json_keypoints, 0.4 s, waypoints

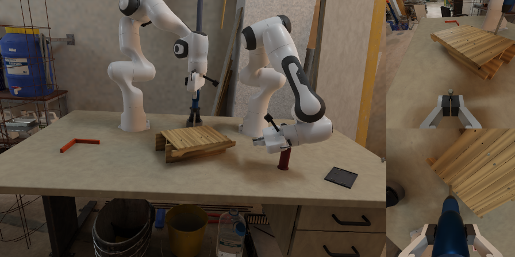R 281 -7 264, -1 0 -100, 97 -26 0, 37. L 521 244 130, -17 -94 -31, -98 18 0, 2. Camera 1473 -35 515, -94 2 -33, 0 100 5
{"right": {"points": [281.9, -6.6, 384.1, 253.8, 0.3, 264.2, 308.6, -14.3, 264.0]}, "left": {"points": [540.7, 356.8, 167.3, 510.1, 246.3, 130.3, 531.5, 242.5, 130.3]}}

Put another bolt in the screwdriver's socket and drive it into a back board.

{"right": {"points": [333.2, -22.1, 381.6, 289.5, -10.2, 268.0, 333.9, -22.2, 259.3]}, "left": {"points": [540.7, 356.7, 167.2, 510.9, 246.1, 130.3, 530.6, 242.6, 130.3]}}
